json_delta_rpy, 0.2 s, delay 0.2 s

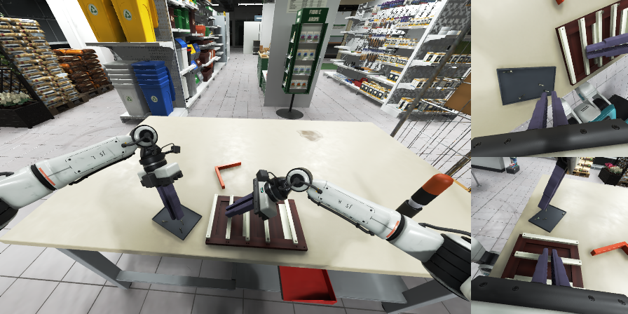R 468 46 38, 0 75 -66, 100 1 0, 9. L 427 213 64, -36 -30 -88, -20 -90 39, 11. Base. Head 4 38. Camera 156 6 520, 79 5 -61, 7 -100 0

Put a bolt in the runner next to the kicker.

{"left": {"position": {"x": -2.4, "y": -1.1, "z": -0.9}, "rotation": {"roll": 2.3, "pitch": 4.0, "yaw": 6.7}}}
